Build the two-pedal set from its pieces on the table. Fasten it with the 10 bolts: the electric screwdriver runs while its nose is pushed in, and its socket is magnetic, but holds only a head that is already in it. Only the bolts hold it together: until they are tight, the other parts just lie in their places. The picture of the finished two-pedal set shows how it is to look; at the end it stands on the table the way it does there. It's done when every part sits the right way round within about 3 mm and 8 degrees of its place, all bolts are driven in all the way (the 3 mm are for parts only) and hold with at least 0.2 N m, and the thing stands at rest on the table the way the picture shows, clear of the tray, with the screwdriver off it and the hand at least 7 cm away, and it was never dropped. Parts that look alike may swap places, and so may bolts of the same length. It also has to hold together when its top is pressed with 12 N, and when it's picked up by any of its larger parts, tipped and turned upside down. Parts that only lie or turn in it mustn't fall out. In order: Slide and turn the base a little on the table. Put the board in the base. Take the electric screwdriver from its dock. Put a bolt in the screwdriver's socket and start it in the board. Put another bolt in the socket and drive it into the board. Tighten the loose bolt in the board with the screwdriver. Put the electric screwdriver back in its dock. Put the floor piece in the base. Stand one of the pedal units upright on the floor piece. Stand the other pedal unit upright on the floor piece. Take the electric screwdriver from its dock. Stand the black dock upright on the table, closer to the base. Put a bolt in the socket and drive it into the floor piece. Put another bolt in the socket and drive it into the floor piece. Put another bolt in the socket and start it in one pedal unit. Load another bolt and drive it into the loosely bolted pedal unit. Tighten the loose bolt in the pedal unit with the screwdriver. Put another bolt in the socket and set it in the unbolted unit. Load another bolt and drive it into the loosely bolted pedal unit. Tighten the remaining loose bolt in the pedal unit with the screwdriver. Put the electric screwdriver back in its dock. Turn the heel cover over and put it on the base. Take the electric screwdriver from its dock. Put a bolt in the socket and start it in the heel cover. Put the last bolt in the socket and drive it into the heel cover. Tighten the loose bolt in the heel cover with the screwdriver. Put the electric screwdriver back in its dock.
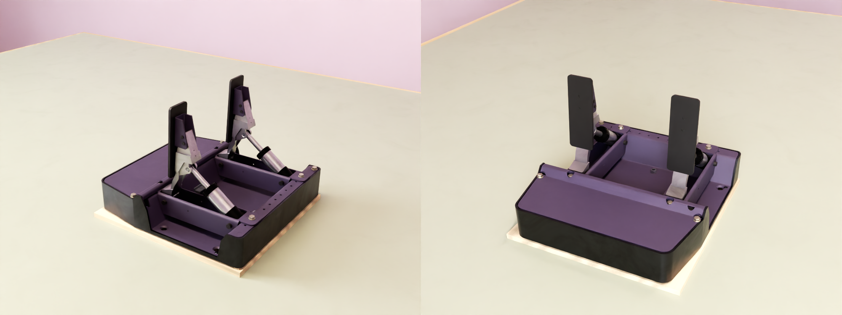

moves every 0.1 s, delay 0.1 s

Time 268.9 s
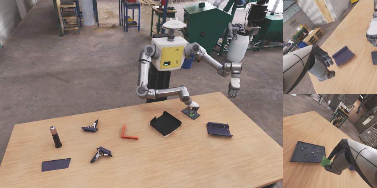C536 R614762551501600499598499522008t516533635i517567636m507549568r489547560e506721568 L689717560501600501515499599022t515468634i525430635m507430635r488430632e711713657

R449497478501489500500t501514496
R450497478501489500500t501514496
R451496479501488500500t501514496
R450497479501488500500t501514496
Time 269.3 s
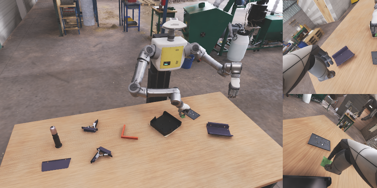C536 R593761542502600500593498537008t516533635i517567636m507549568r489547560e491714567 L689717560501600501515499599022t515468634i525430635m507430635r488430632e711713657

R450497478501488500500t501514496
R450498477501489501500t501514496
R451498477501489501500t501514496
R453499479501489501500t501514496
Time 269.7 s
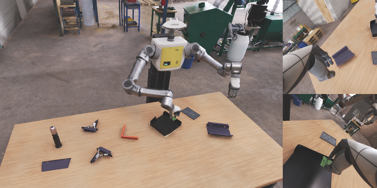C536 R569760533502600501584498554008t516533635i517567636m507549568r489547560e478707567 L689717560501600501515499599022t515468634i525430635m507430635r488430632e711713657

R457501482501490501500t501514496
R467506487501492501500t501514496
R476513491500494501500t501514496
R486518495t501514496
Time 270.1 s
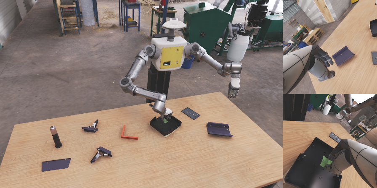C536 R554761526502600502577497563008t516533635i517567636m507549568r489547560e475705568 L689717560501600501515499599022t515468634i525430635m507430635r488430632e711713657

R494518498t501514496
R499514501t501514496
R501509501t501514496
Rt501514496
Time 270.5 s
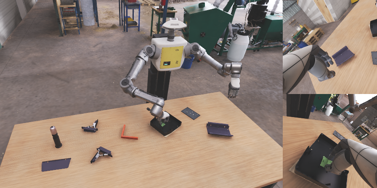C536 R551768525501600502576498565008t516533635i517567636m507549568r489547560e476707568 L689717559501600501515499599022t515468634i525430635m507430635r488430632e711713657

Rt501514496
R499499501t501514496
Rt501514496
Rt501514496
Rt501514496
Rt501514496
Rt501514496
Rt501514496
Rt501514496
Rt501514496
Rt501514496
Rt501514496
Rt501514496
Rt501514496
Rt501514496
Rt501514496
Rt501514496
Rt501514496
Rt501514496
Rt501514496
Rt501514496
Rt501514496
Rt501514496
Rt501514496
Rt501514496
Rt501514496
Rt501514496
Rt501514496
Rt501514496
Rt501514496
Rt501514496
Rt501514496
Rt501514496
Rt501514496
Rt501514496
Rt501514496
R500500501t501514496
R500502500500501499500t501514496
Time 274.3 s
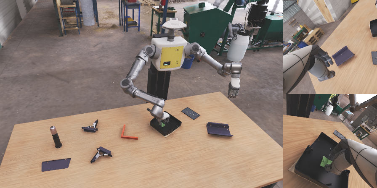C536 R551770525501600502576498565008t516533635i517567636m507549568r489547560e477708569 L689717560501600501515499599022t515468634i525430635m507430635r488430632e711713657

R500505500t501514496
R499507500501502499500t501514496
R499506501501502499500t501514496
R500504501500502499500t501514496
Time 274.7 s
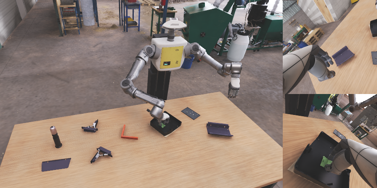C536 R551772525502600502577497564008t516533635i517567636m507549568r489547560e477709569 L689717560501600501515499599022t515468634i525430635m507430635r488430632e711713657

R500502500t501514496
Rt501514496
Rt501514496
Rt501514496
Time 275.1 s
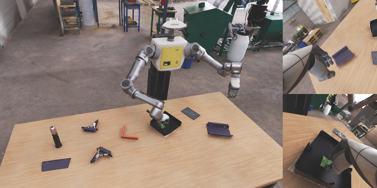C536 R551773525503600502578496563008t516533635i517567636m507549568r489547560e477710570 L689717560501600501515499599022t515468634i525430635m507430635r488430632e711713657

Rt501514496
Rt501514496
Rt501514496
Rt501514496
Rt501514496
Rt501514496
Rt501514496
Rt501514496
Rt501514496
Rt501514496
Rt501514496
Rt501514496
Rt501514496
Rt501514496
Rt501514496
Rt501514496
Rt501514496
Rt501514496
Rt501514496
Rt501514496
Rt501514496
Rt501514496
Rt501514496
Rt501514496
Rt501514496
Rt501514496
Rt501514496
Rt501514496
Rt501514496
Rt501514496
Rt501514496
Rt501514496
R500500502t501514496
Rt501514496
R500500501500501500500t501514496
Rt501514496
Rt501514496
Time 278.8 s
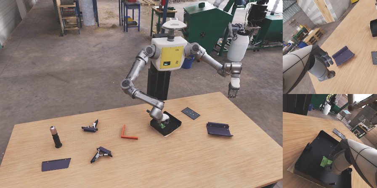C536 R552773525503600502578496562008t516533635i517567636m507549568r489547560e477710570 L689717560501600501515499599022t515468634i525430635m507430635r488430632e711713657

Rt501514496
Rt501514496
Rt501514496
Rt501514496
Rt501514496
Rt501514496
Rt501514496
Rt501514496
Rt501514496
Rt501514496
Rt501514496
Rt501514496
Rt501514496
Rt501514496
Rt501514496
Rt501514496
Rt501514496
Rt501514496
Rt501514496
Rt501514496
Rt501514496
Rt501514496
Rt501514496
Rt501514496
Rt501514496
Rt501514496
Rt501514496
Rt501514496
Rt501514496
Rt501514496
Rt501514496
Rt501510497i501491497m500499503r500499503
Rt500503499i500498499m500497506r500499505
Rt500499500i500502500m499500508r500497509
Rm499500505r500499506
Rt500498500i500502500m500500503r500499505
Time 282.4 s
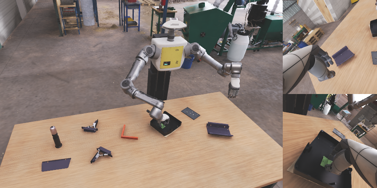C536 R551774525503600502578496562007t516534634i517568636m507547573r489545566e477710570 L689717560501600501515499599022t515468634i525430635m507430635r488430632e711713657

Ri500501500m500500502r500499503
R499497501t500498500m500500502
R499494500t500499500m500500502
R499489500m500500502
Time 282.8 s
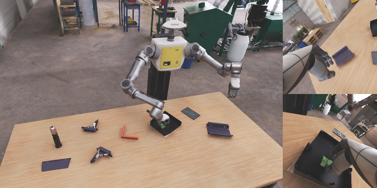C536 R551773525503600503578496562010t515532634i517570636m507547577r489543571e477710570 L689717560501600501515499599022t515468634i525430635m507430635r488430632e711713657

R499484500t500501500m500500502
R499478500m500500502
R499474501
R499472501
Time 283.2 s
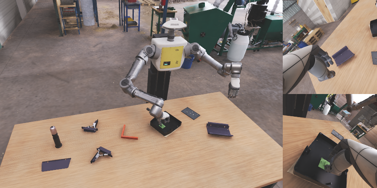C536 R551766524503600502578496562010t516532634i517570636m507547580r489543571e475706569 L689717560501600501515499599022t515468634i525430635m507430635r488430632e711713657

R499472501
R500478501
R500485501
hold
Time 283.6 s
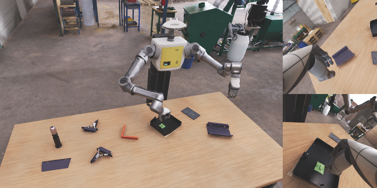C536 R551756525503600502578496562010t516532634i517570636m507547580r489543571e473702568 L689717560501600501515499599022t515468634i525430635m507430635r488430632e711713657

hold
hold
hold
hold
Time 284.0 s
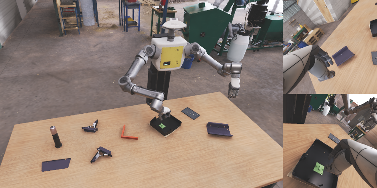C536 R551755525503600503578496562010t516532634i517570636m507547580r489543571e473702568 L689717560501600501515499599022t515468634i525430635m507430635r488430632e711713657

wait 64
B500499500
B500494500
B500486500
R498499500 B500477500
B500469500
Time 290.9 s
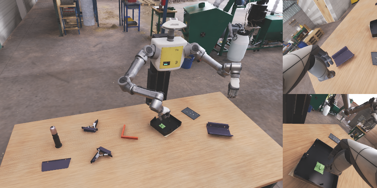C536 R548755524502600502578497562009t516532634i517570636m507547580r489543571e468702566 L687717559500600500515499599022t515468634i525430635m507430635r488430632e706713656

B500461500
B500454500
B500448501
B500442501
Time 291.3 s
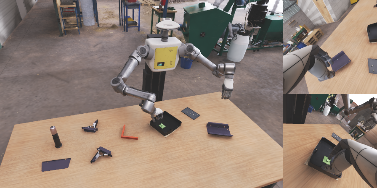C536 R531755519503600502578496562009t516532634i517570636m507547580r489543571e450702561 L669717554501600501515499599022t515468634i525430635m507430635r488430632e688713651

B500437500
B500432500
B500430500
B500428500
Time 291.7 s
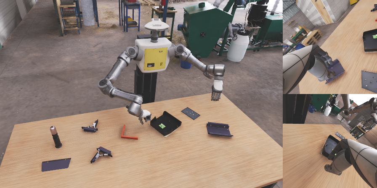C536 R506755511503600502578496562009t516532634i517570636m507547580r489543571e424702553 L643717546501600501515499599022t515468634i525430635m507430635r488430632e661713643

B500427500
B500426501
B499428501
B499430500
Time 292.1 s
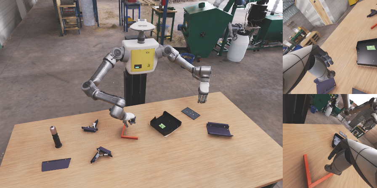C536 R480755503503600503578496562009t516532634i517570636m507547580r489543571e402702546 L618717538501600501515499599022t515468634i525430635m507430635r488430632e639713636

B500433500
B500437500
B500443500
B500448500
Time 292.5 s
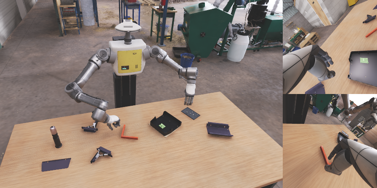C536 R452755495503600503578496562009t516532634i517570636m507547580r489543571e375702538 L590717531501600501515499599022t515468634i525430635m507430635r488430632e612713628

B500454500
B500462500
B500470500
B500478500
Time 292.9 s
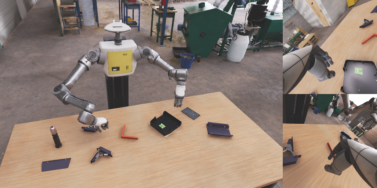C536 R433755489503600503578496562009t516532634i517570636m507547580r489543571e356702532 L571717525501600501515499599022t515468634i525430635m507430635r488430632e593713623

B500486500
hold
hold
hold
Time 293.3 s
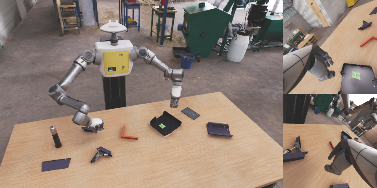C536 R427755487503600503578496562009t516532634i517570636m507547580r489543571e349702530 L565717523501600501515499599022t515468634i525430635m507430635r488430632e587713621

hold
hold
hold
hold
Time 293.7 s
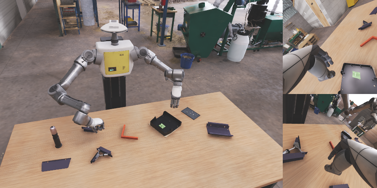C536 R428755488503600503578496562009t516532634i517570636m507547580r489543571e349702530 L566717523501600501515499599022t515468634i525430635m507430635r488430632e587713621

hold
hold
hold
hold
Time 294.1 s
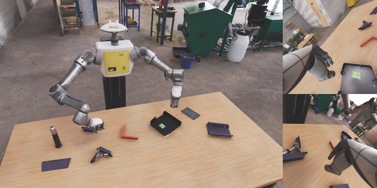C536 R428755488503600503578496562009t516532634i517570636m507547580r489543571e349702530 L566717523501600501515499599022t515468634i525430635m507430635r488430632e587713621

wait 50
Rt500498500i499502500m500500501
Rt498489502i500514502m499499512r500499506
Rt496474502i501527502m498513536r499500527
Rt494465499i505532500m498544550r498528553
Rt495470497i506524498m499563538r498559552
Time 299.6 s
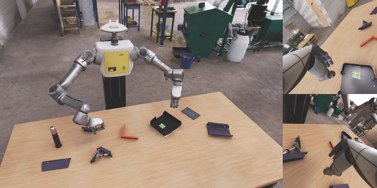C536 R428755488503600503578496562041t512514637i517591638m505552608r489541591e350702530 L566717523501600501515499599022t515468634i525430635m507430635r488430632e587713621

Ri507516497m501544516r500567528
Rm502523501r501535506
Rm501510500r501517498
Rt500499500
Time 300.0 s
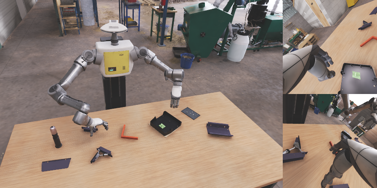C536 R428755488503600503578496562103t509491633i525612635m506608635r488606633e350702530 L566717523501600501515499599022t515468634i525430635m507430635r488430632e587713621

hold
hold
R499498501
R499493501
R499486501
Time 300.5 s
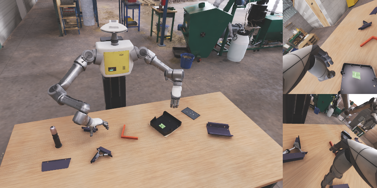C536 R428755488503600503578496562103t509490633i525612635m506613635r488613632e349702530 L566717523501600501515499599022t515468634i525430635m507430635r488430632e587713621

R500476501
R500467501
R499459500
R498454499
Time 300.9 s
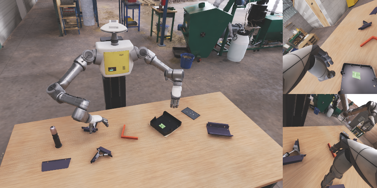C536 R428746488503600502578496562103t509490633i525612635m506613635r488613632e348698529 L566717523501600501515499599022t515468634i525430635m507430635r488430632e587713621

R500451501
R501451501
R501452501
R500454501e503476492
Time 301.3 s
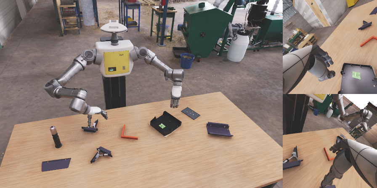C536 R428726487503600502578496562103t509490633i525612635m506613635r488613632e347689527 L566717523501600501515499599022t515468634i525430635m507430635r488430632e587713621

R499459502
R499467502
R499477501
R500486500
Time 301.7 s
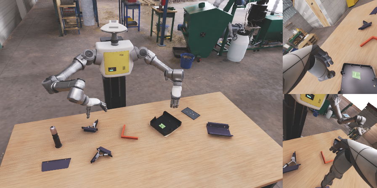C536 R428709488503600502578496563103t509490633i525612635m506613635r488613632e347680525 L566717523501600501515499599022t515468634i525430635m507430635r488430632e587713621

R500494500
R500498501
hold
hold
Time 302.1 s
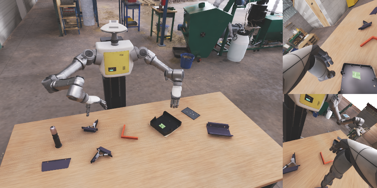C536 R428706487503600503578496562103t509490633i525612635m506613635r488613632e348679524 L566717523501600501515499599022t515468634i525430635m507430635r488430632e587713621

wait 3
R499500501501501499500
R498501501503505498500
R496504501507510497500e495512505
R494506500511515495500
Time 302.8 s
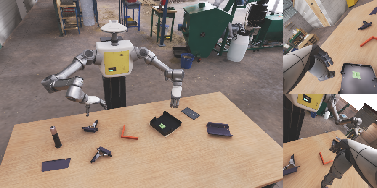C536 R428706488505600505581493558103t509490633i525612635m506613635r488613632e347679524 L566717523501600501515499599022t515468634i525430635m507430635r488430632e587713621

R491508498515520493500e488525513
R486508496519525491500e484531518
R481509495523529490500e480534523
R475508491527532489500e476533527
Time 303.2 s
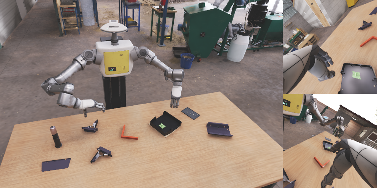C536 R424709487521595525592472527103t509490633i525613635m506613635r488613632e341689530 L566717523501600501515499599022t515468634i525430635m507430635r488430632e587713621

R468507488530535488500e475534532
R459507485532536487500e473533538
R449506483533536486500e473529542
R440505482534536485500e472526544
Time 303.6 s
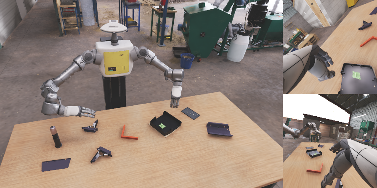C536 R410711483555572542583457465103t509490633i525613635m506613635r488613632e330702544 L566717523501600501515499599022t515468634i525430635m507430635r488430632e587713621

R433503482534535484500e473522546
R426503484532533483500
R423502487529531483500e477512545
R423500491525528483500
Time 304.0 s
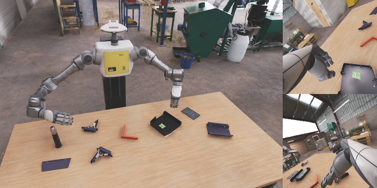C536 R383711476588535531542470414103t509490633i525613635m506613635r488613632e319710565 L565717523501600501515499599022t515468634i525430635m507430635r488430632e587713621

R427499495522525484500
R434498499518521486500e486502534
R445498501513517488500
R458497502509513491500
